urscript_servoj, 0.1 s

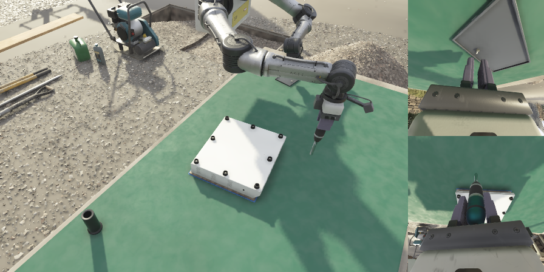R joints 87 54 -81 57 85 -93 -11, 610 -541 264, 1 0 -100, 22 -97 0, 31. L joints 58 25 -92 115 42 -94 112, 406 57 46, 26 10 -96, -36 93 0, 12. Torso joints 328. Base. Camera 582 -1326 878, -33 63 -70, 89 46 -1
servoj([1.5148, 0.9499, -1.4195, 0.9862, 1.4880, -1.6310, -0.1951]) # right
rq_move(171) # right
servoj([1.0126, 0.4380, -1.6028, 2.0011, 0.7370, -1.6468, 1.9468]) # left
rq_move(222) # left
set_torso([0.328])
set_base([0.000, 0.000, 0.0000])

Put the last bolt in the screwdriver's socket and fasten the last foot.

servoj([1.5164, 0.9488, -1.4193, 0.9837, 1.4875, -1.6322, -0.1964]) # right
rq_move(255) # right
servoj([1.0019, 0.4367, -1.6283, 1.9762, 0.7124, -1.6044, 1.9119]) # left
set_base([0.000, 0.000, -0.0001])
